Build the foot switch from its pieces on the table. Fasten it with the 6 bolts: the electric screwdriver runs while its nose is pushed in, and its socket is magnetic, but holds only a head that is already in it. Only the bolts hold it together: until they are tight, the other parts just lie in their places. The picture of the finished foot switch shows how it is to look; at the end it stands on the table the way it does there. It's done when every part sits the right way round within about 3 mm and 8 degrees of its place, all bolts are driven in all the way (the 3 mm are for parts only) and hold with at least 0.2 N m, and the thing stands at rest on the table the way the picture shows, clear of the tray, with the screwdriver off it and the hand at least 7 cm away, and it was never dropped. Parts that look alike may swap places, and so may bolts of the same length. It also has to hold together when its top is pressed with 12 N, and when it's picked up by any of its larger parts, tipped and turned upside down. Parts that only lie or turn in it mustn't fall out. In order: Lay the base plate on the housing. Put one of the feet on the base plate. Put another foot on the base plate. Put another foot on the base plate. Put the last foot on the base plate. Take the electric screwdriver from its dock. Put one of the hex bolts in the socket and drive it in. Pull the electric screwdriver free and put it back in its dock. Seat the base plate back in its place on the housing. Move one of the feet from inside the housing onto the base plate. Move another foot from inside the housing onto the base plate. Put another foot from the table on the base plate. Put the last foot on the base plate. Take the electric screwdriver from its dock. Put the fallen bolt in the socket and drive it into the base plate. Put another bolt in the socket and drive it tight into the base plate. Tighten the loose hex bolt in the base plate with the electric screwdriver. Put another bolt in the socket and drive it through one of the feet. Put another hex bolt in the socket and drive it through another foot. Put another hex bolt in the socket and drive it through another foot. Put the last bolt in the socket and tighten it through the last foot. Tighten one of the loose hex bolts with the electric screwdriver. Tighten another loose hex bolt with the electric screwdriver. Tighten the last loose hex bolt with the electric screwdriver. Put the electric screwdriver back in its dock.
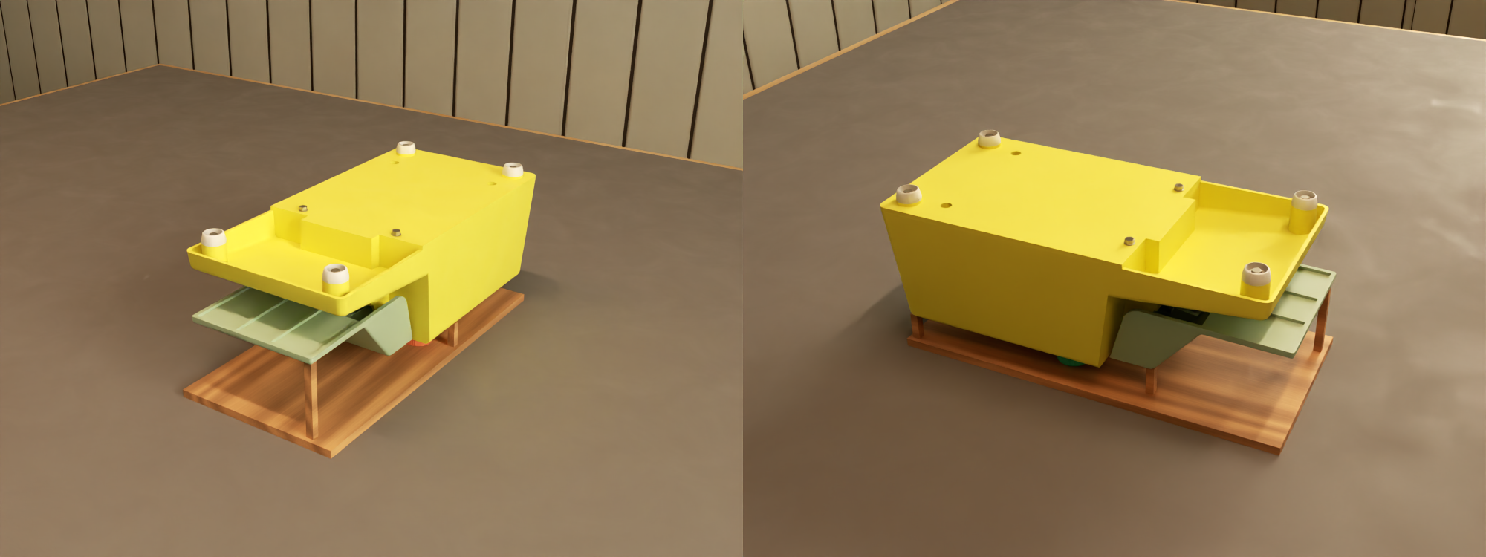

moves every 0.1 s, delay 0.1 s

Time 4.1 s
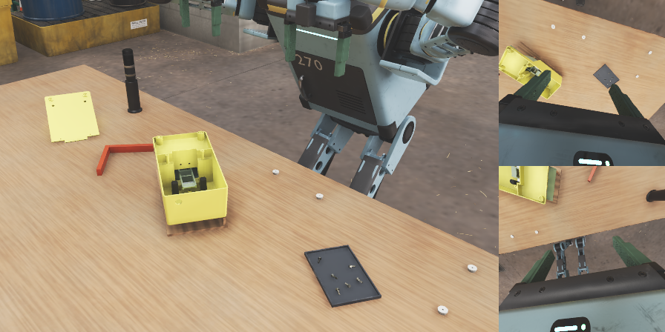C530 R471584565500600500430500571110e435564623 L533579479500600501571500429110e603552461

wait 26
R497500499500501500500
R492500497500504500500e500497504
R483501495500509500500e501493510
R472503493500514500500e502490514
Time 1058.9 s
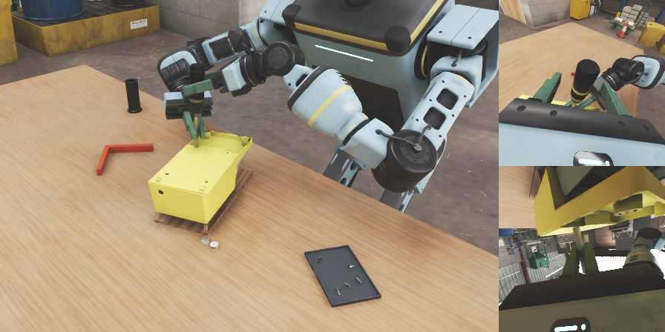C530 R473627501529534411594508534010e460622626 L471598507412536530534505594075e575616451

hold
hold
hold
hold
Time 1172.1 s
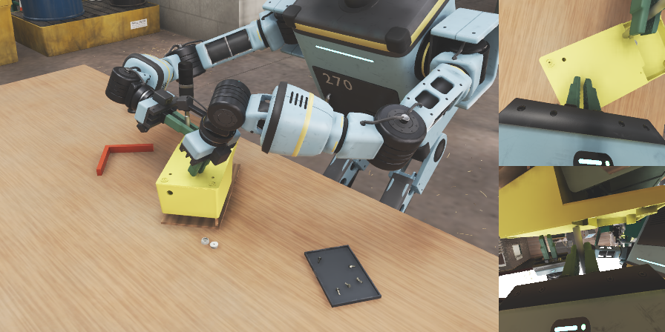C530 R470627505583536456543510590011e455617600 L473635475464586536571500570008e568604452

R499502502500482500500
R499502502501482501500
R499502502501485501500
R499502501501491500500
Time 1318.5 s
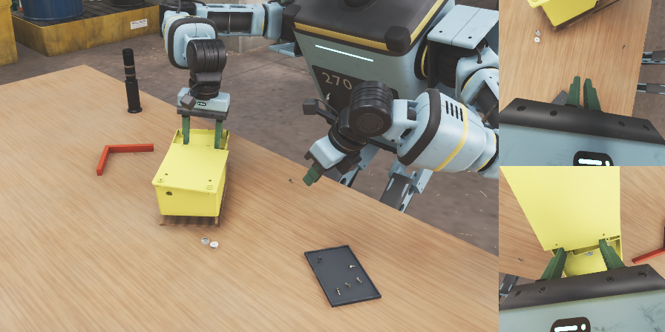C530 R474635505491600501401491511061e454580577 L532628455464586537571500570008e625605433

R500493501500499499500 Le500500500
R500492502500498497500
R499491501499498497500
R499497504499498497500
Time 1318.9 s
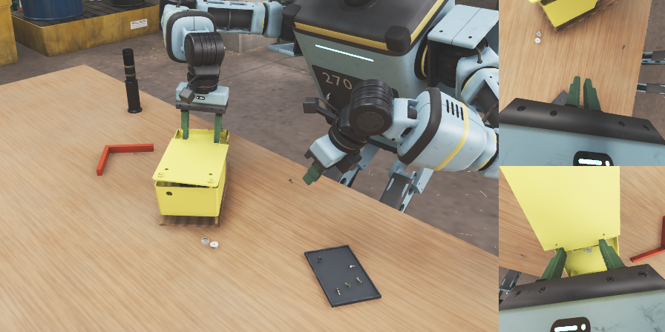C530 R474632505493600501401493509061e454577578 L532628455464586537571500570008e625605433

R497496505499498497500
R497498507
R497500507500499498500
R497500507500498498500
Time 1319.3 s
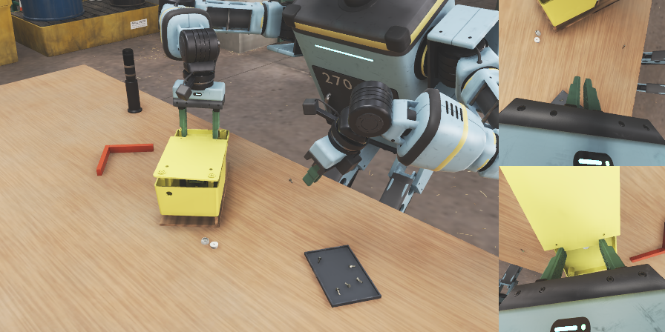C530 R473631508497600500400497507061e453577581 L532628455464586537571500570008e625605433

R497500506500499498500
R498500504
hold
hold
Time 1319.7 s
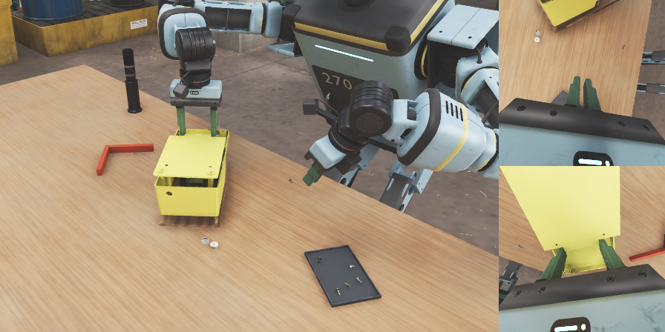C530 R472631510499600500400499505061e453578584 L532628455464586537571500570008e625605433

R500500500499499500500
hold
hold
hold
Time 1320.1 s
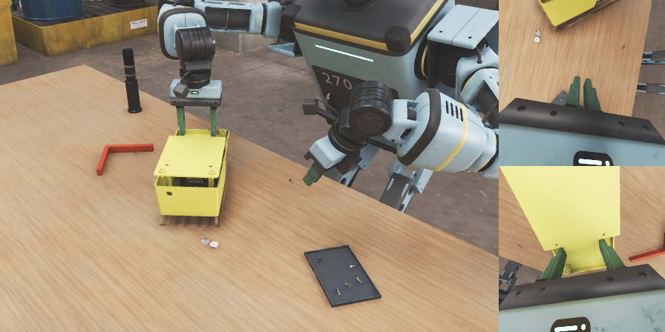C530 R472631510499600500400499505061e452578585 L532628455464586537571500570008e625605433

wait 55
R500502500500500499500
R501505500
R501509499
R500511499500501500500
R500510500
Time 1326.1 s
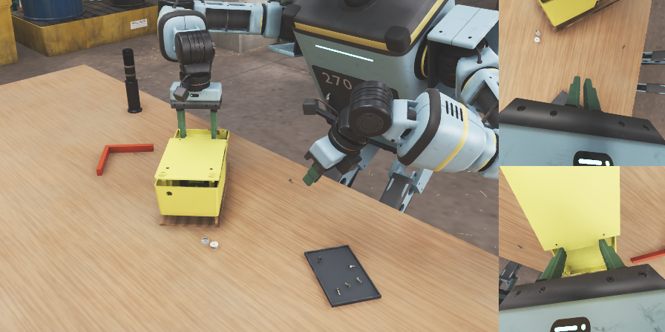C530 R472634510500600500400500505061e452579584 L532628455464586537571500570008e625605433

R500507500
R500504500
R500502500
hold
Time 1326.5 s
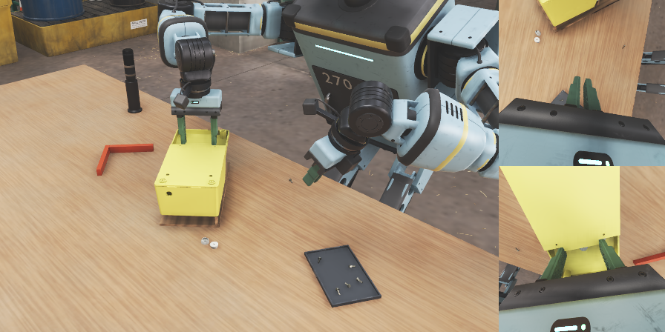C530 R472637510500600500400500506061e452581584 L532628455464586537571500570008e625605433

hold
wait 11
R500501500501500499516
hold
R500501500500500500500
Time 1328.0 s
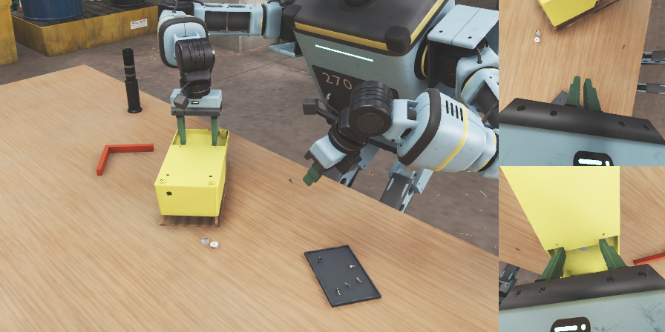C530 R472637510501600501400500505071e452581584 L532628455464586537571500570008e625605433

hold
hold
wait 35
R500498500
R500495500500500500494
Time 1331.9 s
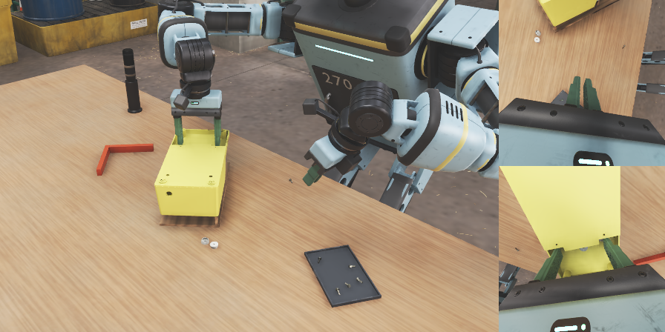C530 R472637510500600501400500505077e452581584 L532628455464586537571500570008e625605433

R500492500
R500492501501500500486
R500494502503500500500
R499497502504500500486
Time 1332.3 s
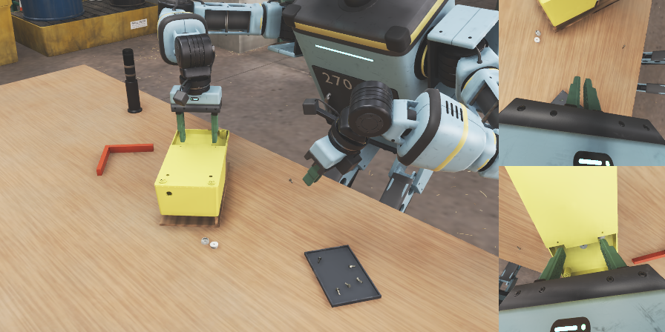C530 R472634510500600501400500505058e452580584 L532628455464586537571500570008e625605433

R499499503504500500500
R500500503504500500487
R500500503504500500500
R499500502504500500497
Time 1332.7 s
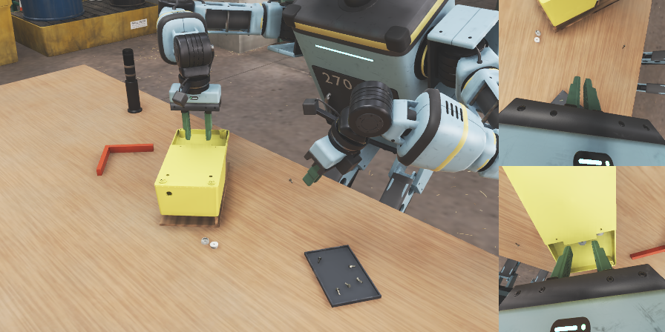C530 R472634511500600507400500506031e453579582 L532628455464586537571500570008e625605433

R499501502503500500500
R500502501502500500500
hold
hold
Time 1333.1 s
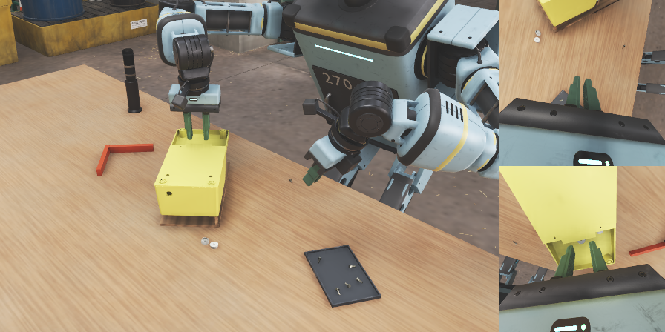C530 R471634512501599512400500506028e453579580 L532628455464586537571500570008e625605433

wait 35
R500501500
R500503501499500500500
R500504501498500500500
R500505501498500501500
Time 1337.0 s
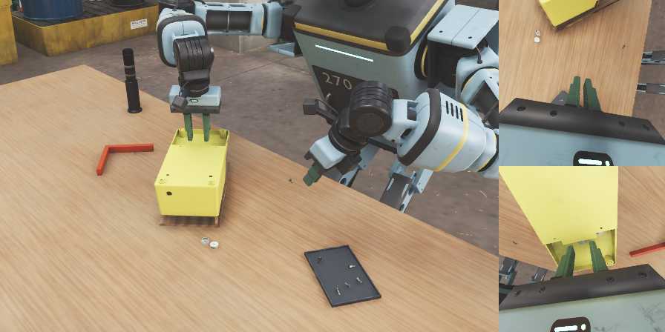C530 R471635512501599511400500506028e453579581 L532628455464586537571500570008e625605433

R500507501
R500510501499500500500
R500510501
R500509501
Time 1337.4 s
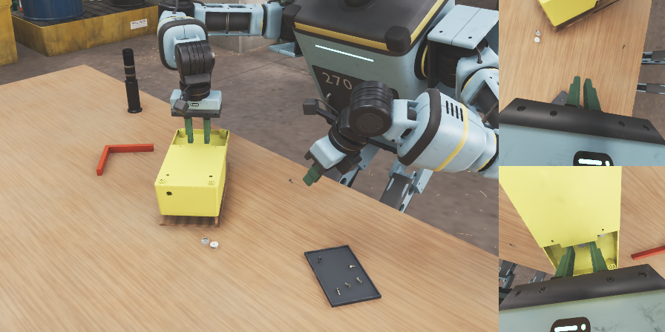C530 R471638512500600509400499505028e453581582 L532628455464586537571500570008e625605433

R500507500
R500505500
hold
R500501500
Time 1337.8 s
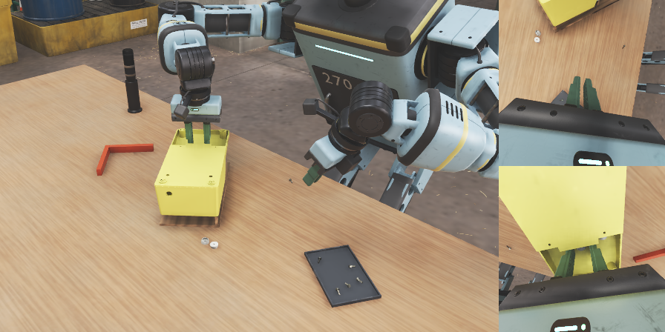C530 R471641512500600509400499505028e453583582 L532628455464586537571500570008e625605433

R500500500500500500495
hold
hold
R500500500500500500495
hold
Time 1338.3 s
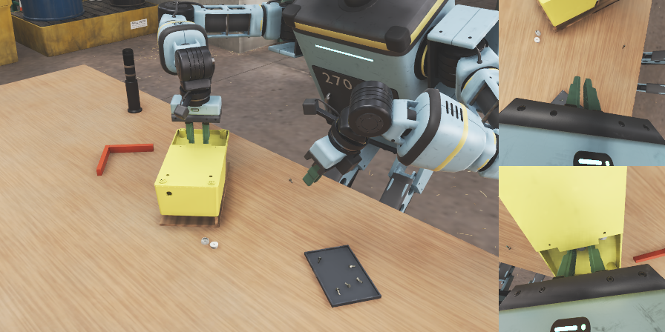C530 R471641512500600509400499505023e453583582 L532628455464586537571500570008e625605433

R500500500500500500495
hold
hold
hold
R500500500500500500495
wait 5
R500498500
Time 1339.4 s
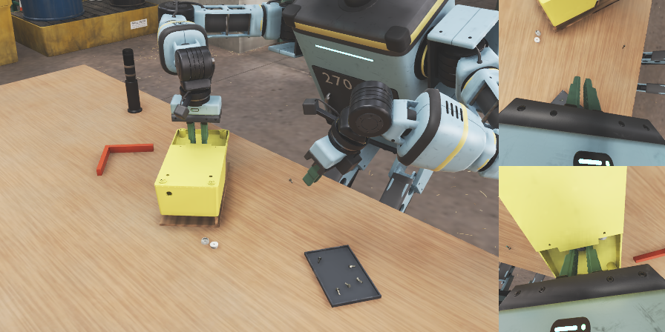C530 R471641512500600509400499505016e453583582 L532628455464586537571500570008e625605433

R500495500
R501491500
R501488500
R500485499
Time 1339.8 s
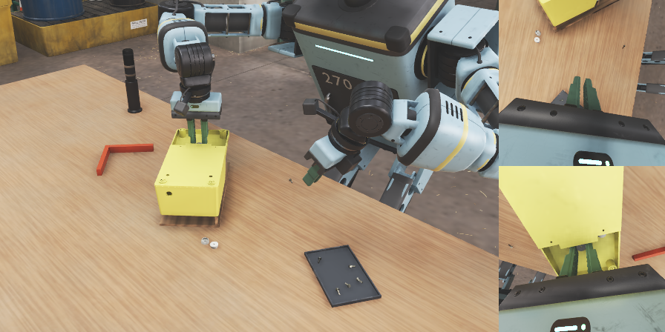C530 R472638512500600509400499505016e453582582 L532628455464586537571500570008e625605433

R500485499
R500488499
R500492500
R500496500
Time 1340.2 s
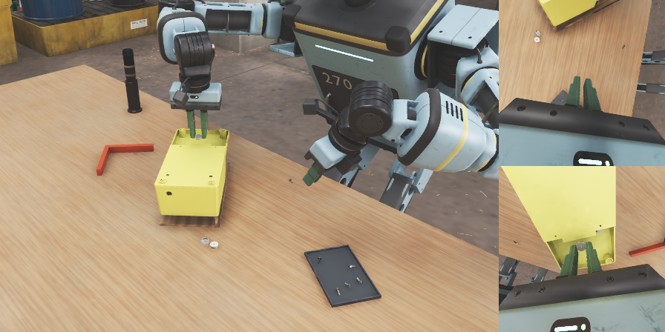C530 R472633512500600509400499505016e453579582 L532628455464586537571500570008e625605433

hold
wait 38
R500498500 L500498502500501502500
R500496500500501499500 L501495505499503504500
R501493499498504498500 L501489509498505509500
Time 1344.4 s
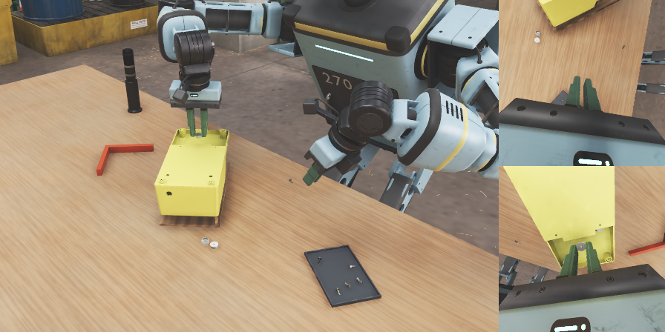C530 R472632512500600509400499505016e453579582 L532628455463585537572501570008e625605433

R501490498496508496500 L500482514497508514500
R502488497494513494500 L498476518496511519500
R503487496493517491500 L496470522494513523504
R503487496492520488500 L492467522492513525500
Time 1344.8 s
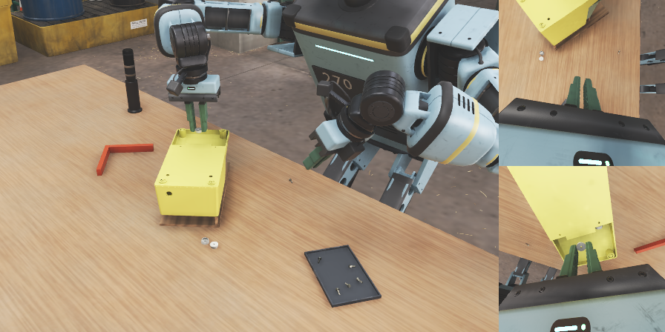C530 R472628511506600503402505517016e452578585 L531621461451579538577519561008e630606434

R503486495492522487500e496502519 L487466521491512526508
R503487495492523486500 L482467519491511526500
R503487494493522485500 L478467517489510526507
R503487494494521484500 L473470515488509526500
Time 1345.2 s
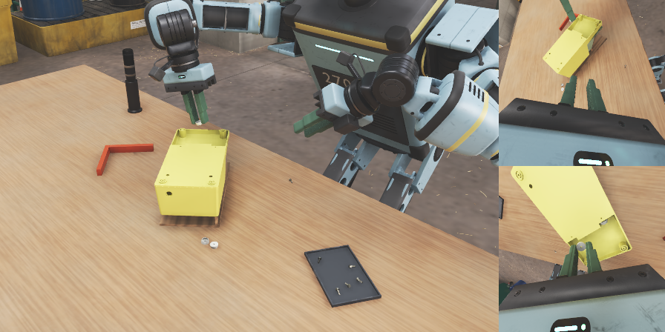C530 R474622509523596486415527545016e451579592 L526606470431561540573555542020e632607434

R502486494495521483500 L469473512487507526500
R502486494496521482500 L466477509486506526500
R503486494497520481500 L464481507486504526500e477513503
R503486493498519480500e499504513 L463487506486503525500
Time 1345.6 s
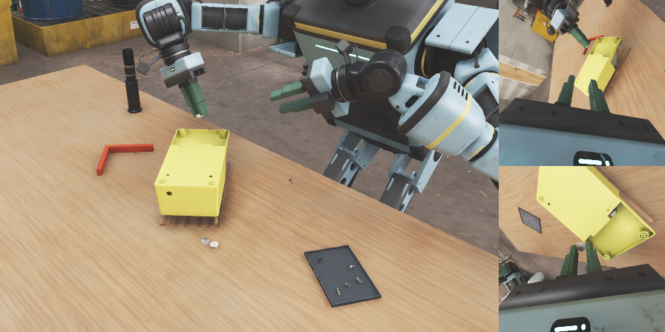C530 R475616507539587469443549565016e450583599 L513594475416539539549585520027e623612435

R503486493499518479500 L463492505485501524500
R502486493499517479500 L466496505487500520500
R502486493500516478500 L472499506491500515500
R503486493500516477500 L480500505494500510500
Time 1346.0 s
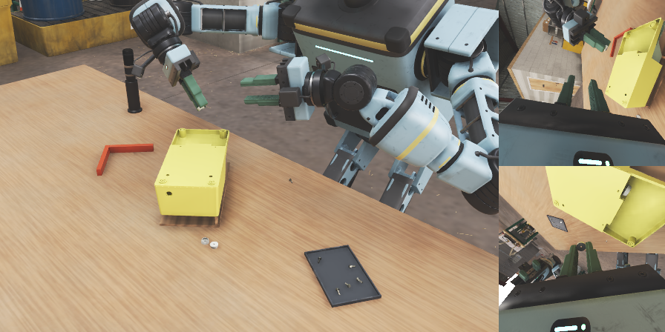C530 R476610504553572454480563575016e449585604 L497590478408516536517599499027e613619438

R504486492501515477500 L488501504497499505500
R505486492502513476500 L494500503499499502500
R504486492502512475500
R504487491502511475500
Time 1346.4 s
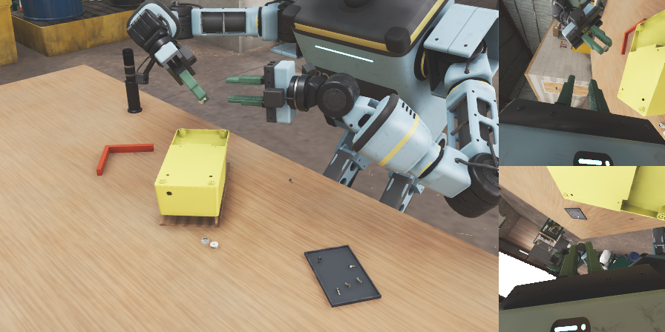C530 R478604500563552442519562576016e449590607 L491590480407509535507600494027e607622440

R505488491502509475500
R506488491503508474500e501510501
R506489490504507474500
R506489490504506473500
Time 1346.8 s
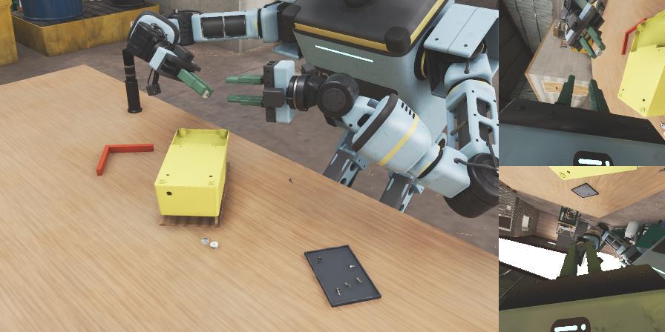C530 R480598497569528434551545573016e450595608 L491590480407509535507600494027e607622440

R507490491503505473500
R508490491503503475500
R509491490503502477500
R510493488502501482500
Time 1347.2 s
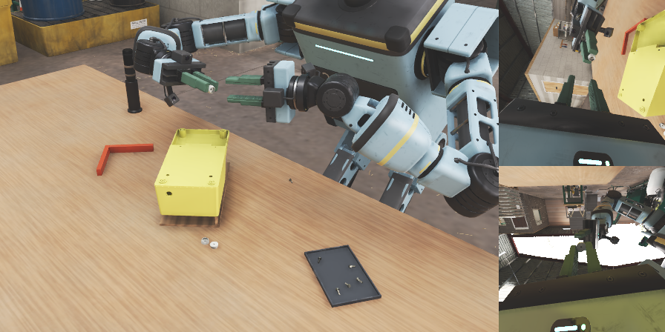C530 R483594492571504430569517571016e451601607 L491590480407509535507600494027e607622440

R511495488501501488500
R510497490501500493500
R507499493
R504499496
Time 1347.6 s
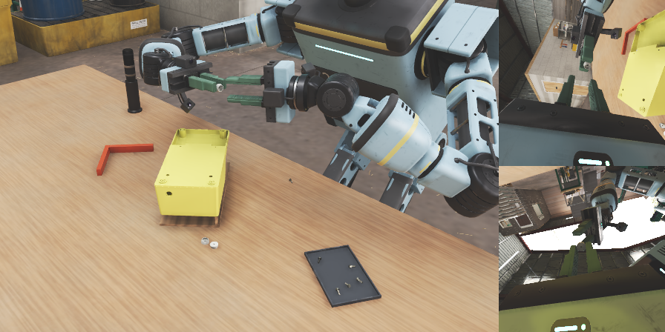C530 R487591487570492429571501570016e452606603 L491590480407509535507600494027e607622440

hold
hold
R500500500
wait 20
L500501501
L498502502
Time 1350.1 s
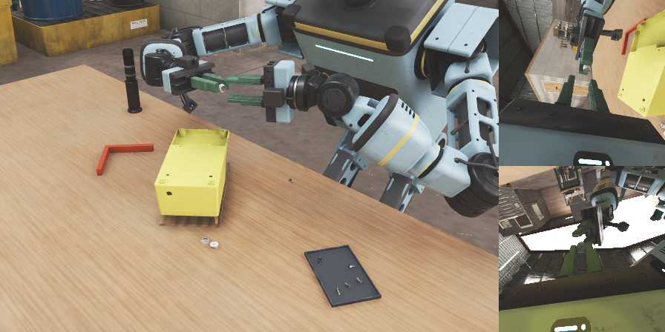C530 R488591486570492429571501570016e452606602 L491590480407509535507600494027e607622440

L496503505
L493504507
L492504508
L493503507
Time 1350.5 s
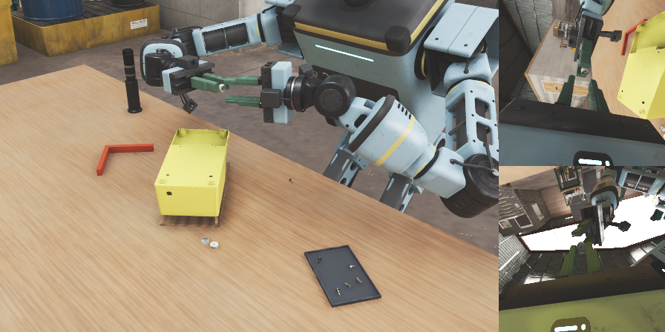C530 R488591486570492429571501570016e452606602 L490591482407509535507600494027e606623441

L496502506
L498502504
L499501501
L499500500
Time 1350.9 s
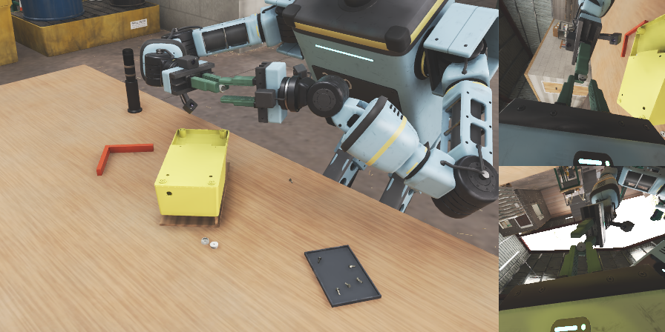C530 R488591486570492429571501570016e452606602 L487592485407509535507600494027e603625442

hold
hold
L500500500500500500495
hold
hold
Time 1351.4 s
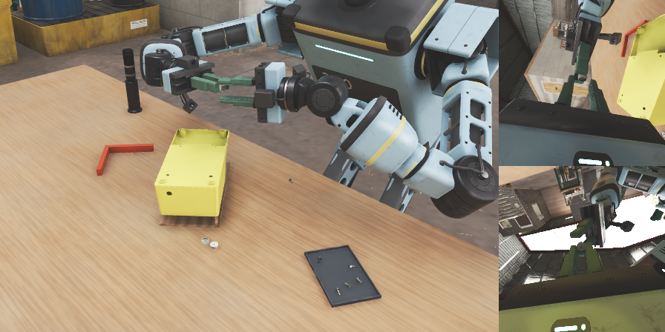C530 R488591486570492429571501570016e452606602 L487592485407509535507600494027e603625442

L500500500500500500495
hold
L500500500500500500495
hold
